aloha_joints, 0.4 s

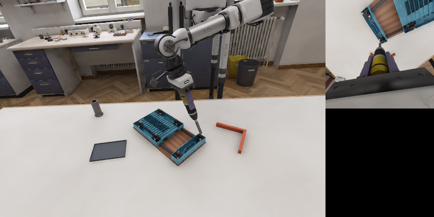R joints -29 112 99 101 82 93 -6, 731 -117 204, 9 32 -94, -89 -41 -22, 33. Torso joints 633. Base. Camera 1264 -155 573, -81 -9 -58, -5 100 -8
[-0.500, 1.950, 1.728, 1.770, 1.423, 1.623, -0.108, 0.30, 0.633, 0.000, 0.000, 0.000]

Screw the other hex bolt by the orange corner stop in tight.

[-0.626, 1.896, 1.639, 1.802, 1.388, 1.601, 0.479, 0.22, 0.633, 0.000, 0.000, 0.000]
